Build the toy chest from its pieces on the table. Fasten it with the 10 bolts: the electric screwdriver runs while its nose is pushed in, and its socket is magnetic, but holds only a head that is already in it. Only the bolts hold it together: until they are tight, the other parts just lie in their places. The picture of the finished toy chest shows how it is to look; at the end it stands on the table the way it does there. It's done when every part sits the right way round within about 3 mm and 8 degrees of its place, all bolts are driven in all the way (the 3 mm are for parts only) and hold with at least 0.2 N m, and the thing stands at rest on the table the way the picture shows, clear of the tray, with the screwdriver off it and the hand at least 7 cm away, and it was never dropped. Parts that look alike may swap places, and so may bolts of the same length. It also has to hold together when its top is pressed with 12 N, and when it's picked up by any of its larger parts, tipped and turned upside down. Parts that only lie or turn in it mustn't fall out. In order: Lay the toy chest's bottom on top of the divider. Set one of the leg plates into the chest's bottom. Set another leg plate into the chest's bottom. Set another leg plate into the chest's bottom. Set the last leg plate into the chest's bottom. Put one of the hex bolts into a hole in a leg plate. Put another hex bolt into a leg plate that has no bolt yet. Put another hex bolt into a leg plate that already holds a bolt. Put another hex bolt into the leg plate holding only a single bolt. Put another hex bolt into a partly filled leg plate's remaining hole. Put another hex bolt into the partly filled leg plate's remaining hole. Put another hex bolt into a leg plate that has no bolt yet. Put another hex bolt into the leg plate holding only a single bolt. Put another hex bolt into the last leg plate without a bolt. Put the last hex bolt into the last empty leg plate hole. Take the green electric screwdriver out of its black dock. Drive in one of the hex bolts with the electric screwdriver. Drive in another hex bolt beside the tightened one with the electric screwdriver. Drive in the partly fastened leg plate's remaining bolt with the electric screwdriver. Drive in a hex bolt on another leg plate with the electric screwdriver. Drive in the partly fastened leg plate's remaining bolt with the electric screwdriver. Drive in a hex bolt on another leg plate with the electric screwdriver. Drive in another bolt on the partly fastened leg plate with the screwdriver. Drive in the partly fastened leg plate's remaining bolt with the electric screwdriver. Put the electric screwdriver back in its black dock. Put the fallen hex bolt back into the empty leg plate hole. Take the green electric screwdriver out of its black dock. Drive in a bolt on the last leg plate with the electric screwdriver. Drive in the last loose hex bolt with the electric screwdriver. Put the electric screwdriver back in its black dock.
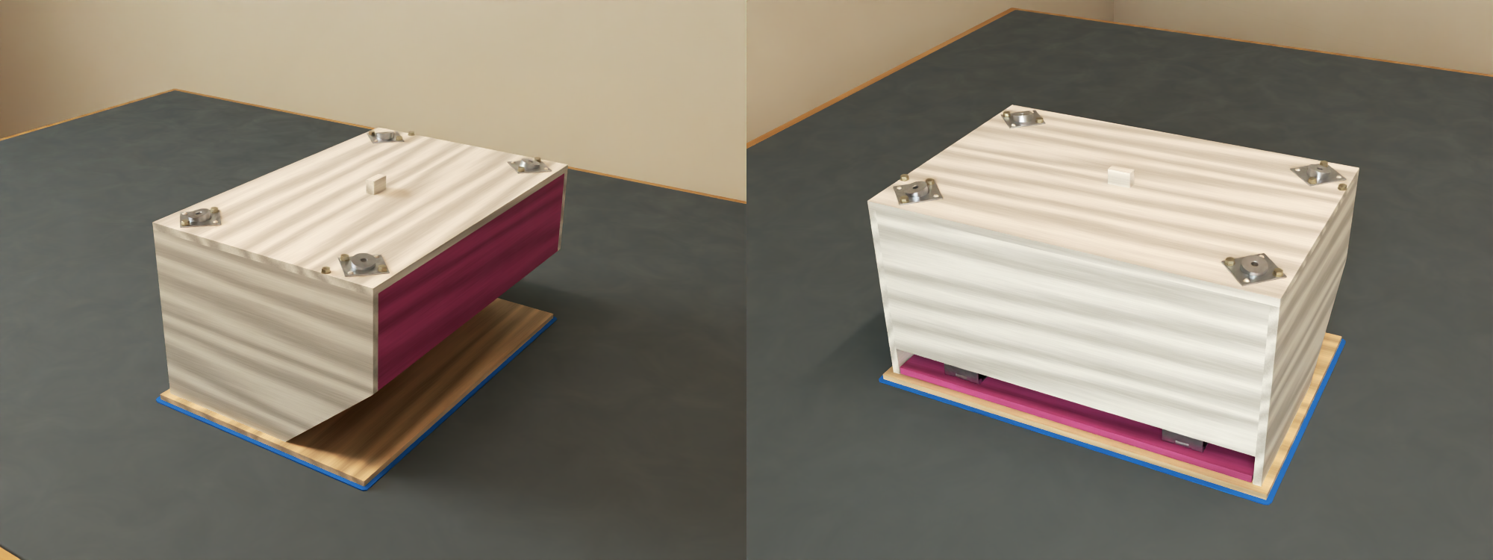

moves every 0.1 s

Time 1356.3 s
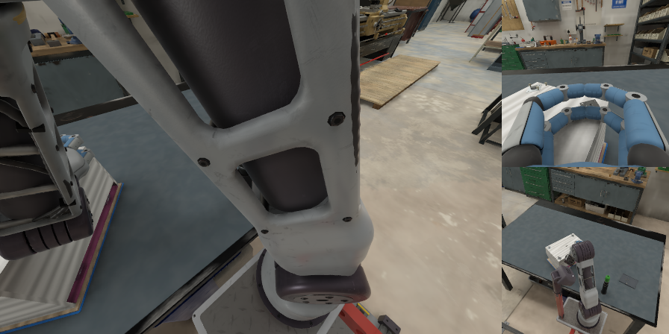C546 R396560327433512574574503567000t518494630i518504629m482505630r482495630e489473279

hold
hold
hold
hold
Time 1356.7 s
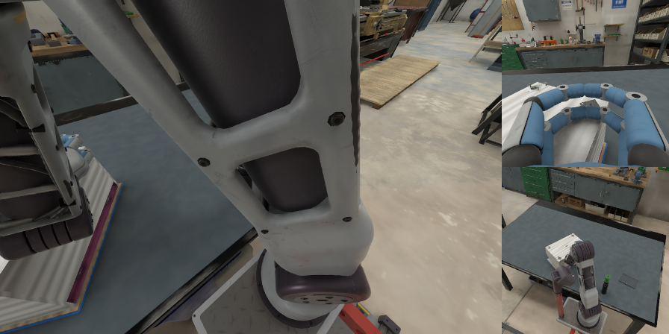C546 R396560327433512574574503567000t518494630i518505629m482505630r482495630e489473279

hold
hold
hold
hold
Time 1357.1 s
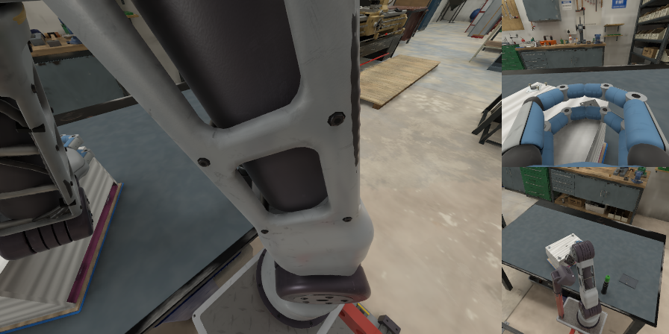C546 R396560327433512574574503567000t518494630i518505629m482505630r482495630e489473279

hold
hold
Ri500497499
hold
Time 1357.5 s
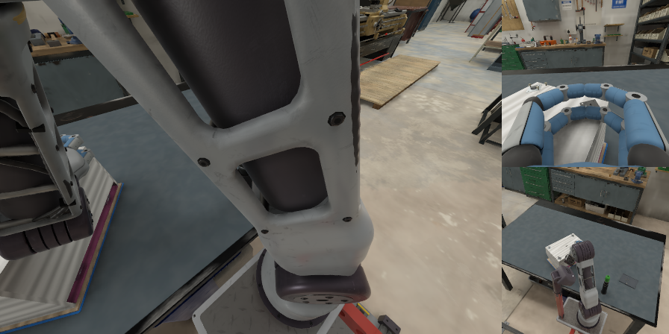C546 R396560327433512574574503567000t518494630i518504629m482505630r482495630e489473279

Ri500498499m500498499
Rt500498500i500501500m500501500r500499500
Rt500495501i500506501m500505501r500495501
Rt500494501i500508501m500507501r500493501
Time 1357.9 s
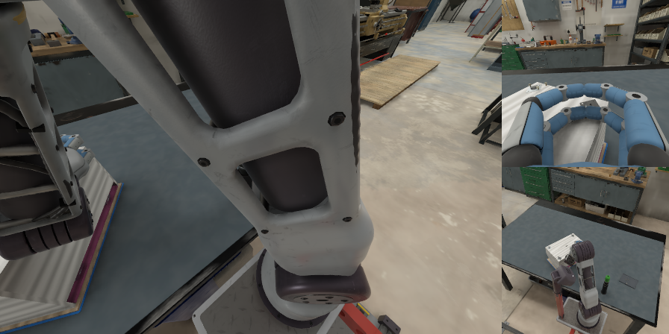C546 R396560327433512574574503567000t518492630i518506630m482507630r482494630e489473279

Rr500493501
Rr500496500
hold
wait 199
R500499500
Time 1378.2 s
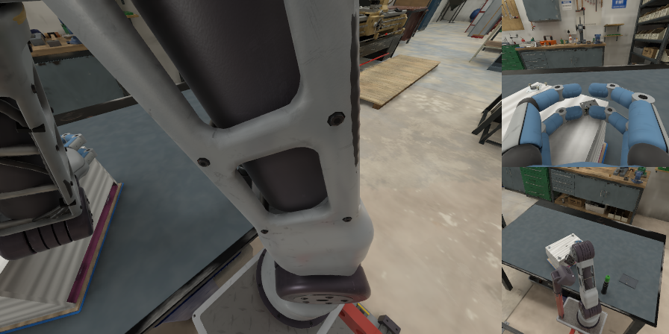C546 R396560327433512574574503567008t518488631i518512631m482512631r482487631e489473279

R500497500
R500494501
R501491502
R505489504497504502500
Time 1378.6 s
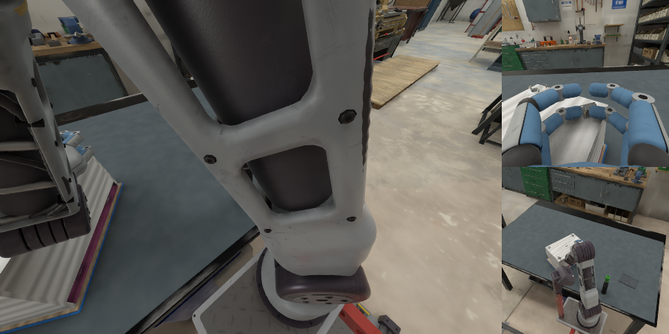C546 R396558327433512574574503567008t518488631i518512631m482512631r482487631e491473279

R511488506494508503500r500501500
R519491511490514506500
R527495517487520508500
R535501522484525510500
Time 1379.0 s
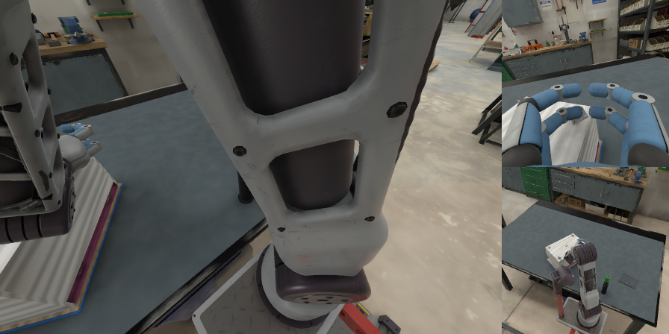C546 R403555332446518582584516552009t518488631i518512631m482512631r482488631e497471278

R541505525482528511500t500501500i500499500m500499500
R545510528481529512500
R545514529481529512500
R545515529481528512500
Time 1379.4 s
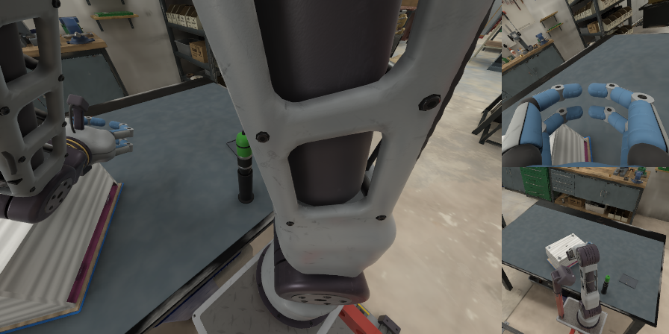C546 R421559343476534591592539510007t518489631i518512631m482512631r482488631e502469280

R545516529481527511500
R545517528482527511500
R544520527482527511500
R543521526482526510500
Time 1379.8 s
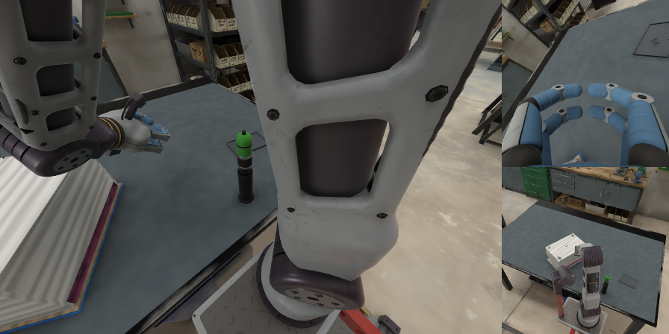C546 R440567354501555584580550466007t518489631i518511630m482511631r482488631e506468284

R544520526483526510500
R544520526483525510500
R544520526483525510500
R543521526483525510500
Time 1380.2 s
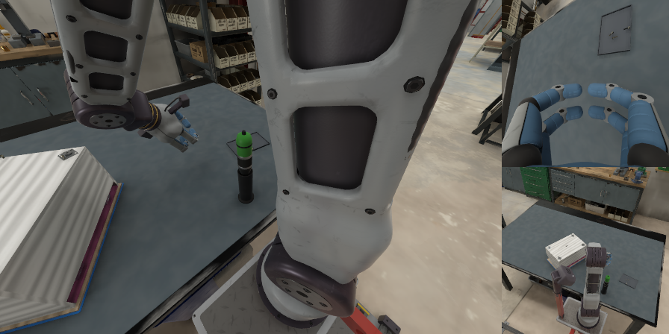C546 R458575364518574564554547430007t518489631i518511630m482511631r482488631e510468288

R542522525483525510500r500501500
R542522525483525511500
R543522524483525511500
R543522524483526510500
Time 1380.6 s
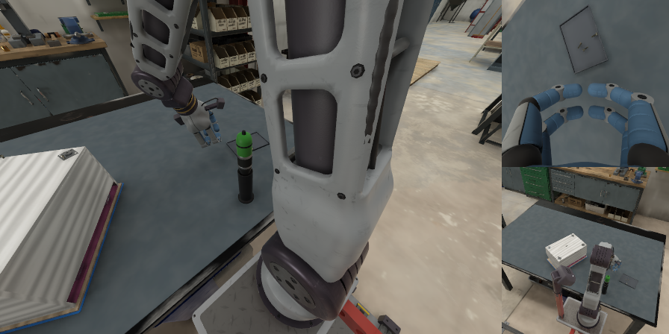C546 R475585373524590537520533407007t518489631i518511630m482511631r482489631e511469297

R543522524483526510500
R541523524483526511500
R540524524483525511500
R536523522483524510500
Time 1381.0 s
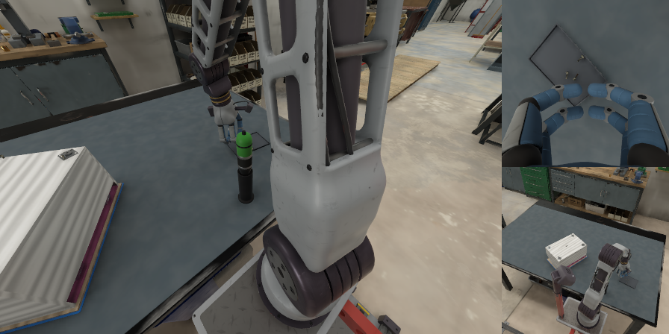C546 R491594382517598506481509402007t518489631i518511630m482511631r482489631e513473312

R532521518484523509500
R525518513488518507500
R519514510492513505500
R511509506495507503500
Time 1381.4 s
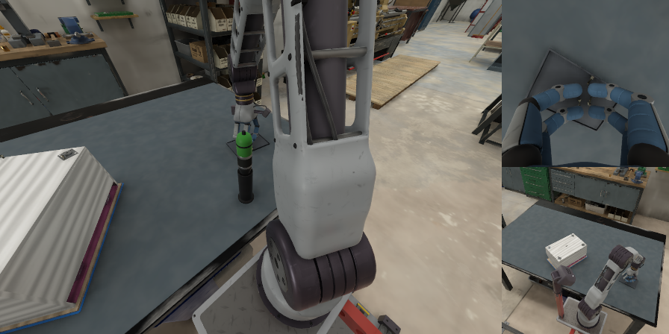C546 R502602387505599485457489410007t518489631i518511630m482511631r482489631e517479327

R506505503
R502503501499501500500
R501501500
hold
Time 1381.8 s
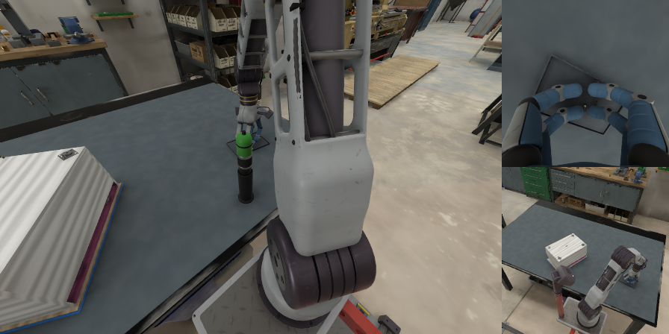C546 R503603388503598482454486412007t518489631i518511630m482511631r482489631e517480330

hold
hold
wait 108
R500501500
R500502500
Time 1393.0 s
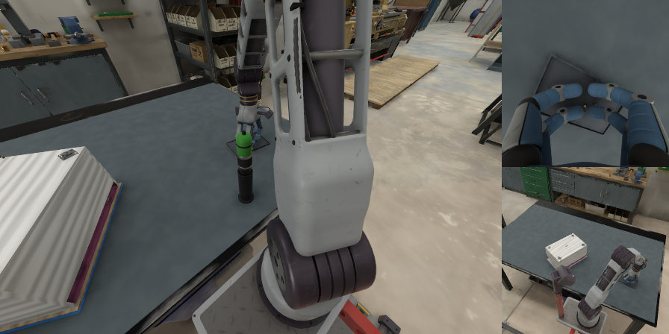C546 R503603388504598483454486412007t518489631i518511630m482511631r482489631e517480329

R501505499
R501506499
R501506500500499500500
R500505501
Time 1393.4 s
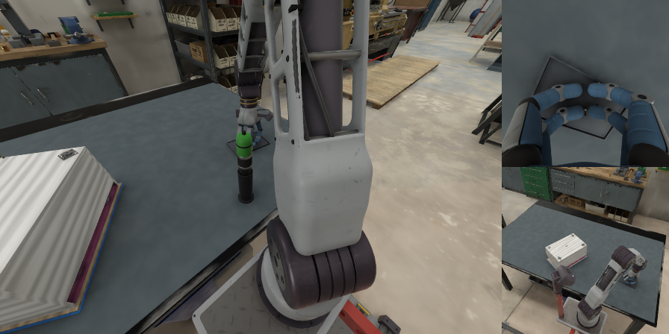C546 R504605388504598482455486412007t518489631i518511630m482511631r482489631e517480330

R500504501
hold
hold
hold
hold
hold
hold
Rr500499500
hold
Rr500499501
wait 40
Rt500503500i500497500m500497500r500503500
Rt500505500i500495500m500495500r500505500
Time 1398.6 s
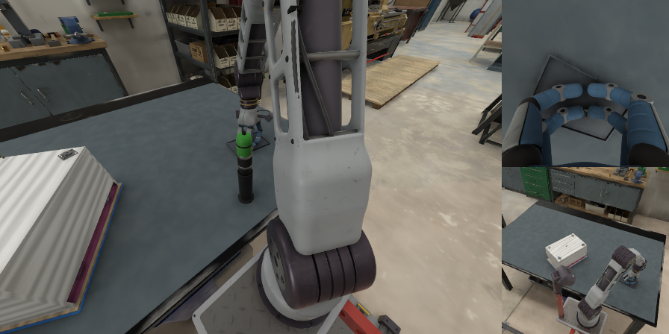C546 R504606388504598483455486412004t518490631i518510631m482510631r482490631e517481331

Rt500505500i500495500m500495500r500505500
Rt500504500i500495500m500499500r500501500
Rt500500499i500499499m500497498r500502498
hold
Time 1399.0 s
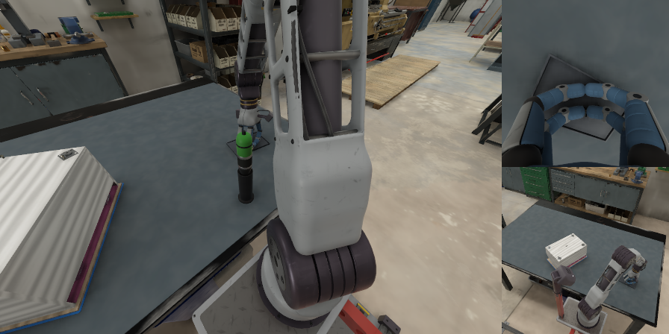C546 R504606388504598483455486412000t518493631i518507631m482509631r482491631e517481331

hold
Rm500498499
Rr500503499
hold
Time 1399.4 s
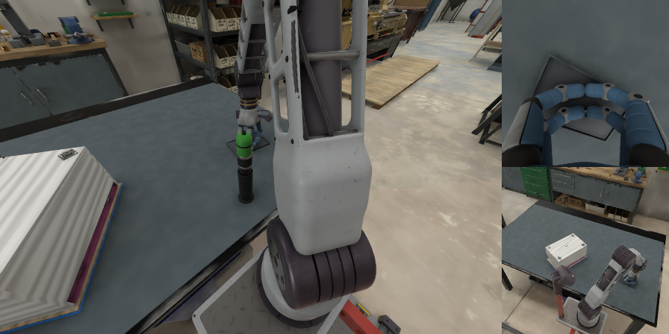C546 R504606388504598483455486412000t518493630i518507630m482509631r482491631e517481331

hold
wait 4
R500500499
R500498499
R500495500
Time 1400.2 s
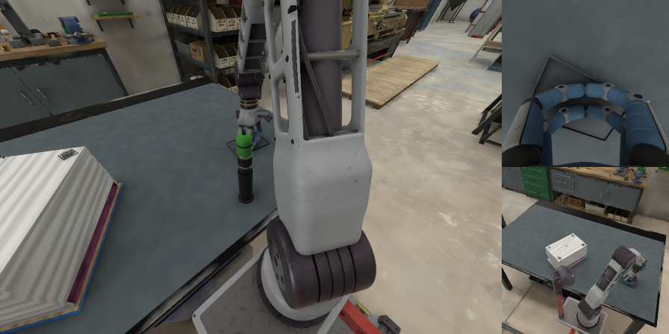C546 R504606388504598483455486412000t518493630i518507630m482509631r482491631e517481331

R500493501
R500493501
R500494500
R500496499
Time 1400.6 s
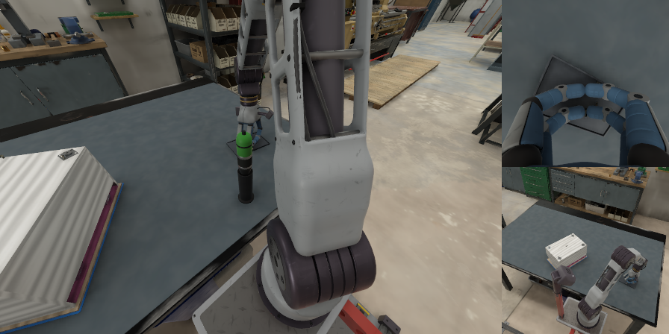C546 R504603388504598483455486412000t518493630i518507630m482509631r482491631e517480329

R500497499
hold
hold
hold
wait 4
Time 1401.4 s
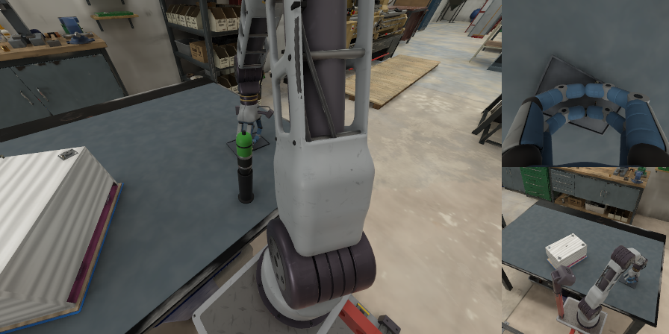C546 R504602388504598483455486412000t518493630i518507630m482509631r482491631e517480329

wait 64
R499499500t500501499i500498499m500496498r500504498
R498497500500501500500
R495493498498502500500
R489486494495505498500i500498499
